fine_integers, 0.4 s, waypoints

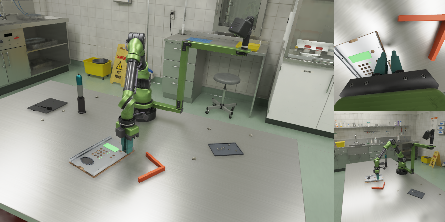R 404 136 56, 0 0 -100, 33 94 0, 16. Camera 1200 601 703, -84 -31 -44, -38 92 7
40448,13599,5649,-5231,-30945,-8,1562

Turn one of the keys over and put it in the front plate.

42781,7173,5956,-15707,-27156,63,1271
